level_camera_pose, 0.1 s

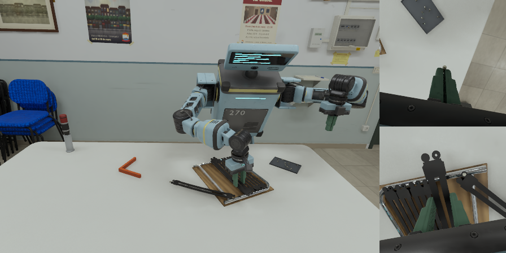R 226 579 782, 10 99 5, -90 11 -41, 26. L 654 379 932, 0 100 0, 100 0 2, 2. Base. Camera 654, 1 38 92, 100 -2 0
R557645446510599505410511459026 L663595483500600500600500502002 B500500500

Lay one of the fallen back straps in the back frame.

R555646447510599505410511459017 L664595483500600500600500502000
